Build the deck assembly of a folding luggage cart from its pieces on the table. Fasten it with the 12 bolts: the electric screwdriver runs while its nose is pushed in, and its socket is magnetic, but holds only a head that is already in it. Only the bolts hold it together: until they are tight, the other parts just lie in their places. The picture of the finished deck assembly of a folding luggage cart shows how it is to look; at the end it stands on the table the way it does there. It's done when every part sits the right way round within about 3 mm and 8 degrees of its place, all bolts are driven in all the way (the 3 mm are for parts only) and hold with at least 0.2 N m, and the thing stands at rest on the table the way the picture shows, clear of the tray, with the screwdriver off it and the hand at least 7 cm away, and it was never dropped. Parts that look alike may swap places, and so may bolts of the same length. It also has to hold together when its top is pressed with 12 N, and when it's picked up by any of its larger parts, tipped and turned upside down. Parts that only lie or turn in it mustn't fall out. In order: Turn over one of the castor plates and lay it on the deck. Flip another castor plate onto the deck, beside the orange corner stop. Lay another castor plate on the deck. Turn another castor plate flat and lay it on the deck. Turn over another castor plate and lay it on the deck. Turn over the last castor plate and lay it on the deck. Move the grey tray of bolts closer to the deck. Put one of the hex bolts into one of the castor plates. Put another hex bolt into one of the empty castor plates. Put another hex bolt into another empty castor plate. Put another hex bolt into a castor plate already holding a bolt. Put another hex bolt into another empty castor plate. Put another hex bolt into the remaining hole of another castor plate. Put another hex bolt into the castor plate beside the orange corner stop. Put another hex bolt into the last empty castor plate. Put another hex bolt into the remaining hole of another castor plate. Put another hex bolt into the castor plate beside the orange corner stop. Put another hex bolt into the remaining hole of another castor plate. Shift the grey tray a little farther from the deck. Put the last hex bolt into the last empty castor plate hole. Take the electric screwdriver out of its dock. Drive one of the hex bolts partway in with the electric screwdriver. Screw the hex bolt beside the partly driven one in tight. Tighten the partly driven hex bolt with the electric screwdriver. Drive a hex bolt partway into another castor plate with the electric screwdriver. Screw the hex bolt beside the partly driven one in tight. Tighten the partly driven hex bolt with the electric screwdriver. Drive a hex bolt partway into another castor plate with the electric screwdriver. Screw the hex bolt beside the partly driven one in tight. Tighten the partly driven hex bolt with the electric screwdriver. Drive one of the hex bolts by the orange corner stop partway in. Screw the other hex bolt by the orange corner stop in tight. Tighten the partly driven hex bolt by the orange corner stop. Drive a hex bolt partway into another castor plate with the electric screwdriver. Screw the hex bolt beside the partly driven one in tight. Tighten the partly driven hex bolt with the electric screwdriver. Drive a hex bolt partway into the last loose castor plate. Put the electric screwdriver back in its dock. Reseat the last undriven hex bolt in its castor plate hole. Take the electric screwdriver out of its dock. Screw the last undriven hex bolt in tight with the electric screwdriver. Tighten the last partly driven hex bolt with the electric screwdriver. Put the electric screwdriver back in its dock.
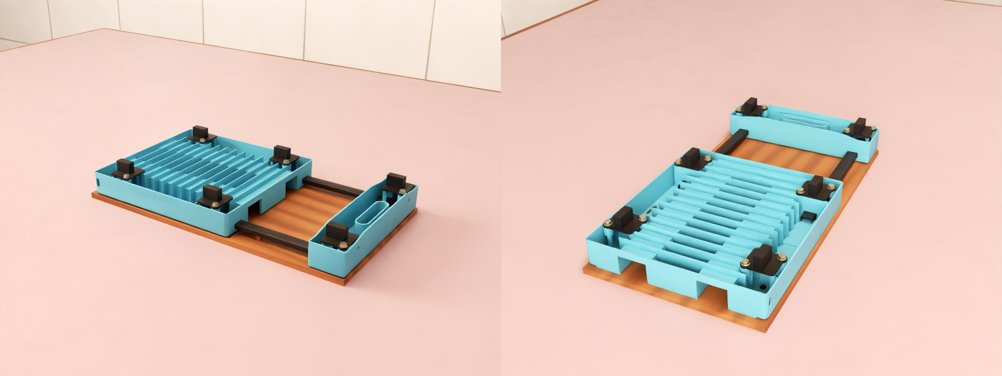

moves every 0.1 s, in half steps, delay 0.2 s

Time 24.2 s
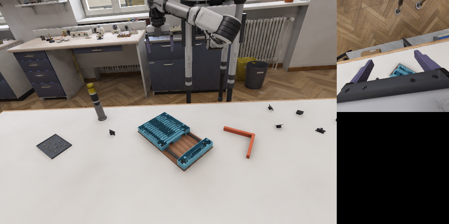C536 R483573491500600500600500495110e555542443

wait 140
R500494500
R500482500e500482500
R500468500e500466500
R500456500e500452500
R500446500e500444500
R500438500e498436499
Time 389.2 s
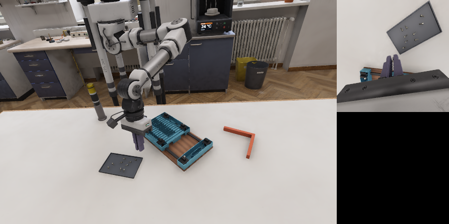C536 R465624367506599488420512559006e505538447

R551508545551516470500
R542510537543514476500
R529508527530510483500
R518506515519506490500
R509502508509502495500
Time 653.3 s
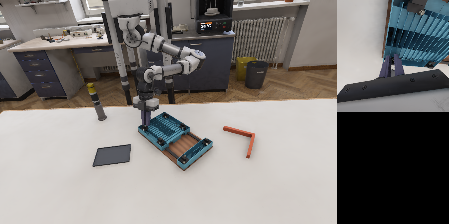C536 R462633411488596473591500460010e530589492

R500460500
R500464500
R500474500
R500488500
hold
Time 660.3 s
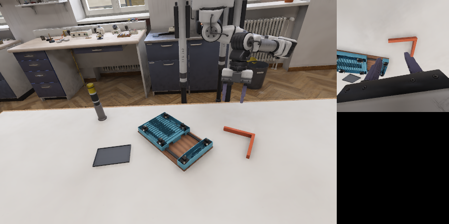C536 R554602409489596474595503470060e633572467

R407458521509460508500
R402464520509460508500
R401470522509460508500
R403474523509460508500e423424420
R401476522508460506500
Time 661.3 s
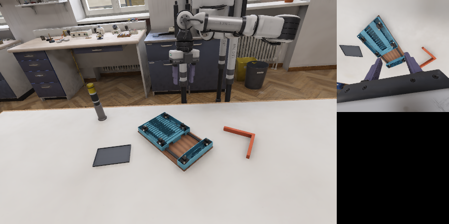C536 R503585420494598483590513541060e593540422

R398490522506462505500
R395494522507462504500
R397496521506462502500
R398496522506464502500
R398496522505464504500
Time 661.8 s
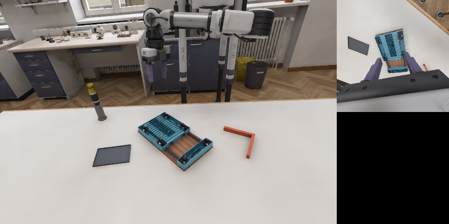C536 R476582426496599488570511570060e563533414

R398498522505464504500
R398500522506464502500
R397500521506464502500
R397500521506464502500
R397502521504464501500
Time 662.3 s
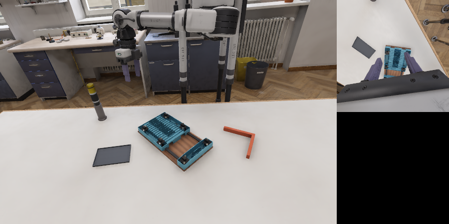C536 R449582432498600493543508590060e535530416

R397504521504464501500e400510536
R395504522504464501500
R397506521504464501500
R397508521503466500500
R402512520503468500500
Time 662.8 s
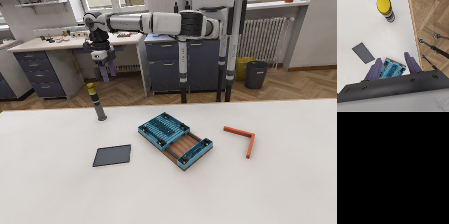C536 R421582438500600497510503599060e507532427

R412510518502470501500
R432508513502476501500
R453506510502484501500
R473506504502492501500
hold
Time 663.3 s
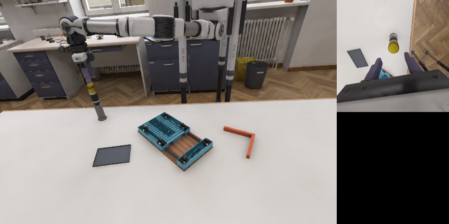C536 R398584443501600500484500599060e487535442

R497500497
hold
hold
hold
hold
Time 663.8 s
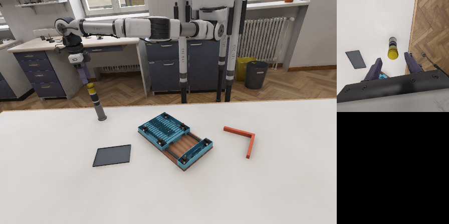C536 R396585443500600500482500598060e486536443

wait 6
R502506501
R503512500
R503526500
R503536500
R502548501
R502556501
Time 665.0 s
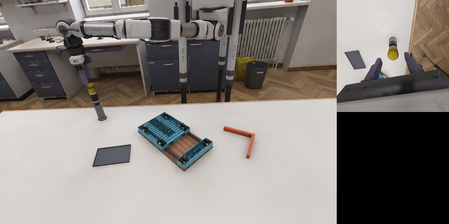C536 R397589443500600500482500598060e487538441

R502556501
R501554498
R500544500
R500536500
R500526500
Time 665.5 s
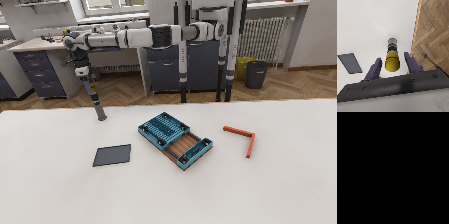C536 R397603443500600500482500598060e487545440

R500518500
R500510500
hold
hold
R499500502500500500460
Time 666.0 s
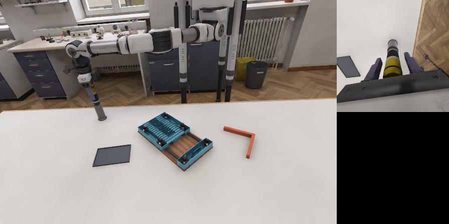C536 R397608443500600500482500598060e487547439

R500500500500500500460
R500500500500500500460
hold
R500500500500500500460
R500500500500500500460
R500500500500500500490
R500500500500500500490
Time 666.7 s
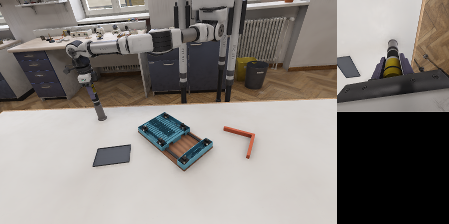C536 R397608443500600500482500598034e487547439

R500500500500500500490
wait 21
R500496500
R500486500
R500470500
R502454501
R500434503
R499416502
R504410495500496500500
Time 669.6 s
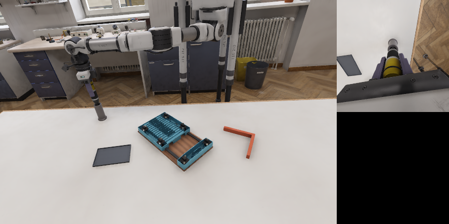C536 R397601443500600500482500598034e487542440

R517414489498488499500
R537434474498476499500
R562468458500460500500
R572496451500454500500
R566508456500458500500
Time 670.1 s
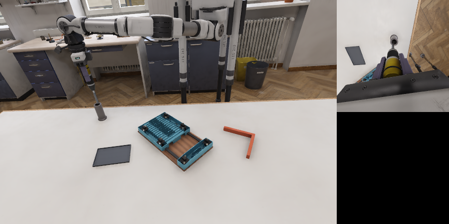C536 R402581440500600500470500595034e494533436

R550508469500468500500
R535506480501478498500
R520502488501488498500
R507502495500496500500
R501500498
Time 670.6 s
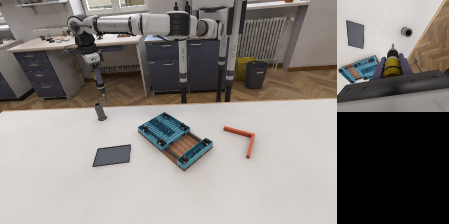C536 R416583431500600500442500582034e506532427

hold
hold
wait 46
R503498500
R511500496
R525502489500502500500
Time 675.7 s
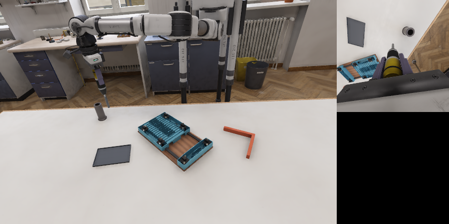C536 R416584430500600500442500581034e506532427

R546506479500510500500
R567508470500522500500
R582510462500542500500
R589510459501558498500
R589512459501568498500
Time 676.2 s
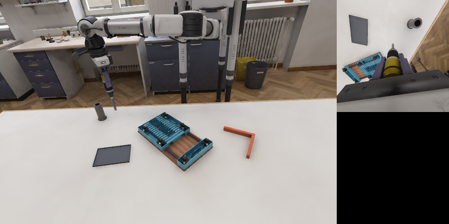C536 R430586424500600499456501590034e520532420

R587512461501570498500
R583514463501570498500e582524480
R579516465501568498500
R572518467500562500500
R563516472500552500500
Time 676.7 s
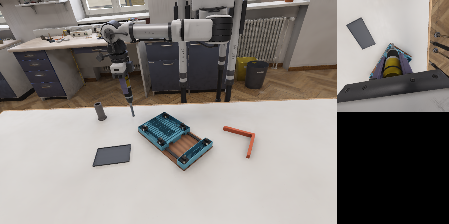C536 R453590414500600500518500598034e543537414

R547514482500536500500
R529512490501522498500
R512506495
hold
hold
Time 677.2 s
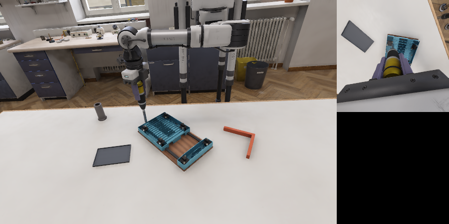C536 R464594409501600500546499589034e553540413

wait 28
R500498500500502500500
R500500497
R498500493506500500500
R492504488511498499500
R490508484515498497500
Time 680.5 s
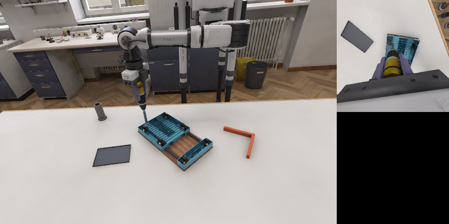C536 R463594409501600501546499589034e553541413

R490512481517500496500
R487514481517500496500
R489516488510500498500
R494514495506500500500
R498510499
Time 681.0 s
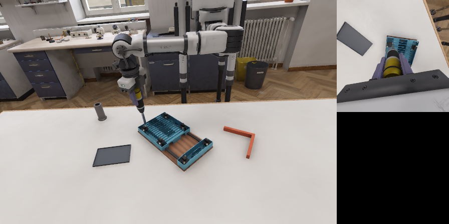C536 R460597404504599515545485588034e547545412

R500506500
hold
hold
hold
hold
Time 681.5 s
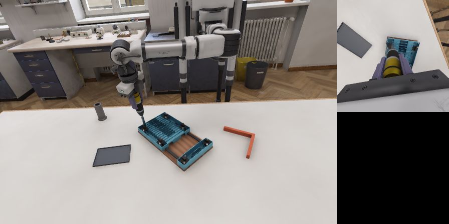C536 R460600404504599517545484588034e546547412

hold
hold
hold
hold
hold
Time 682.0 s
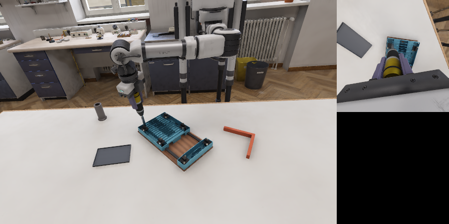C536 R460600404504599517545484588034e546547412

hold
R500500500
hold
hold
hold
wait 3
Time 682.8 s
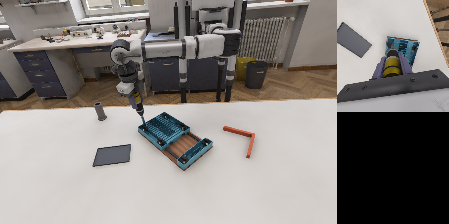C536 R460600404504599517545484588034e546547412

R500498500500488497500
R500500500500470494500
R500500500498446490500
R501498498497422487500
R501498498496410486500
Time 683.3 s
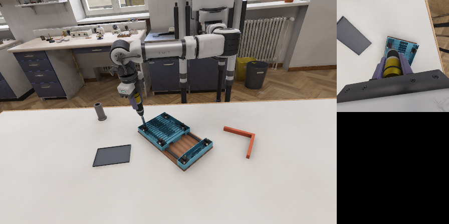C536 R460600404504598517525483595034e546546412

R501498498496408486500
R500498500496412486500
R500498500496418486500
R500500500498442490500
R500500500498474496500
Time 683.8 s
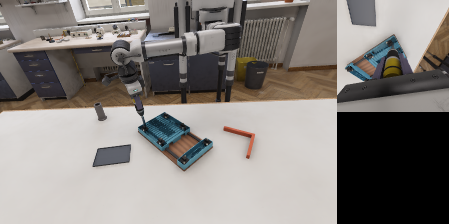C536 R460600404503599517447488584034e547541413

hold
R500500500500500500500
hold
hold
hold
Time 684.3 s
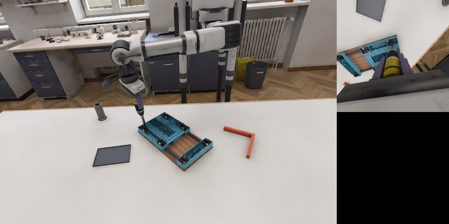C536 R460600404503599517437489577034e547541413

hold
R500500500500490497500
R500500497498478496500
R501500498498470496500
R503500500498464496500
R502500501498462493500
R499500502498464493500
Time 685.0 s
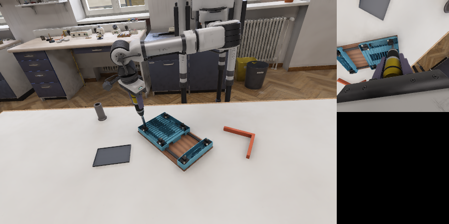C536 R460600404503599517425491565034e547539413

R497498500498464493500
R498498499498462493500
R498498499498452493500
R500498500496442492500
R500498500496434492500
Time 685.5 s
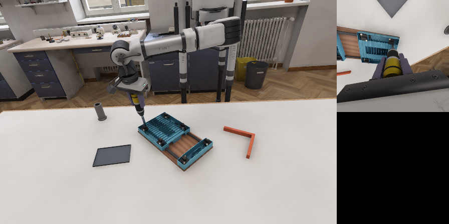C536 R460600404504598517406498535034e546537413

R501498498496432489500
R501500498496430489500
R500500500496432489500e499490502
R500500500498456493500
R500500500498484499500
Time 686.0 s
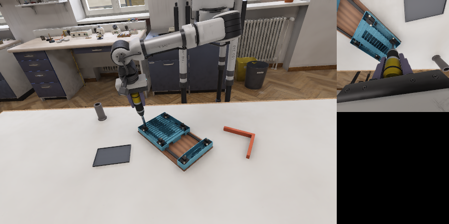C536 R460600404503599517404508475034e546533414

hold
hold
R498500499
hold
hold
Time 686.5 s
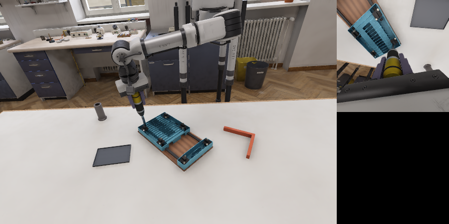C536 R460600404503599517408509462034e546533414

R500500500497500500500
R501498511490500502500
R505498522481500505500
R507498526476500506500
R507500526479500506500
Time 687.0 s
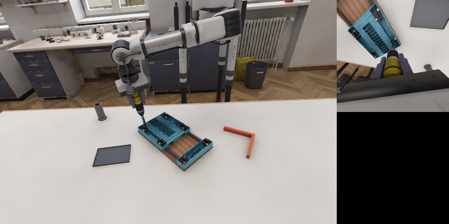C536 R461600405503599512408507462034e548530415

R503502515487500503500
R500506506496502502500
R498510499500512500500
R498512499500526500500
R498510499500542500500
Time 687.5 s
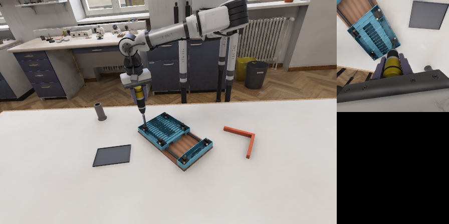C536 R462600410499600500407499463034e551527416

R498508499499558502500
R498508499499570502500
R498508499500576500500
R498508499500578500500
R498508499502578501500
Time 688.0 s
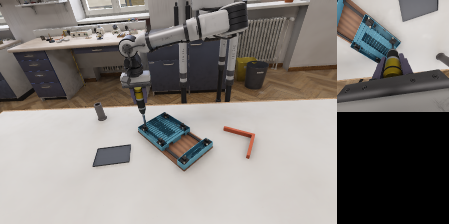C536 R461601410500600500400500510034e551530415

R498506499502574501500
R498506499502564501500
R500504500499538502500
R500502500499514502500
R498500499
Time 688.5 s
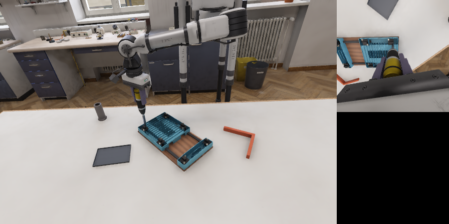C536 R461601410500600501425500566034e551533414

hold
R498502499
hold
hold
hold
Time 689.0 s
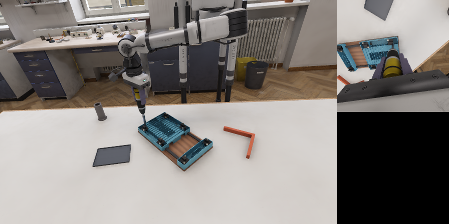C536 R461600410500600500427500568034e551533414

hold
hold
hold
hold
hold
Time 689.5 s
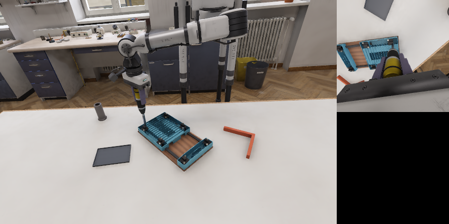C536 R461600410500600500427500568034e551533414

hold
hold
hold
hold
hold
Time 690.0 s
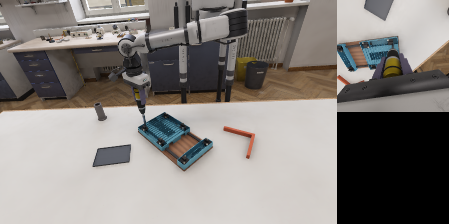C536 R461600410500600500427500568034e551533414

hold
hold
R500502500
R507504504496500507500
R515504510492500516500
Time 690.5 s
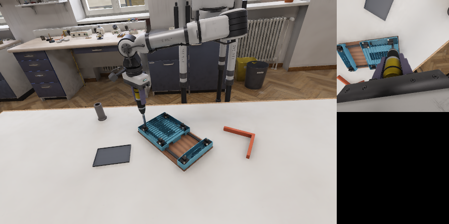C536 R461600410500600500427500568034e551533414

R524504515486500523500
R530506517484500528500
R534510518481500531500
R534510518483500530500
R530512517485500527500
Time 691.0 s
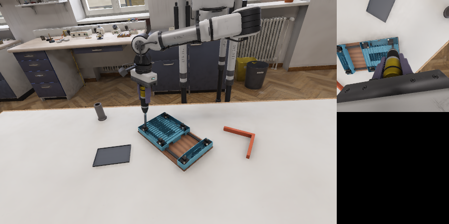C536 R467601413482598489427494568033e570532416

R524512515488500521500
R515508510491502514500
R509502505496502507500
R503492503
R500478500501502498500
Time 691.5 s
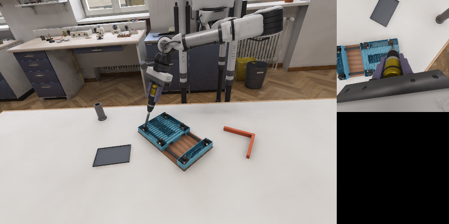C536 R474603417463590478430488570034e584535420

R497464495498510493500
R492460488495522488500
R486468483494540479500
R482478477492554472500
R479484475493560471500
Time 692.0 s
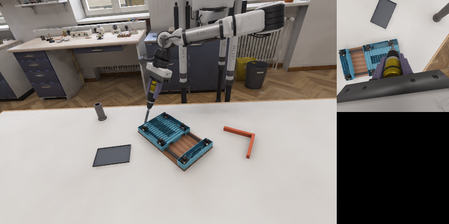C536 R473596416466592480438494578034e581529420

R481490473495562472500
R481494473496562473500
R479496472498562475500
R479498472501564477500
R482500472504562477500
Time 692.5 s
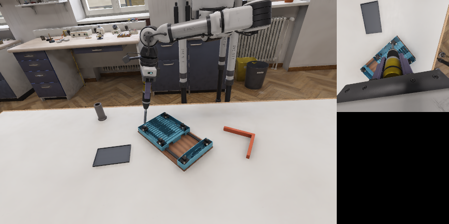C536 R468593409483598490489508599034e566528416

R482502475505556481500
R484500479504550485500
R490500484503536490500
R495500491502522494500
R497500497501510496500
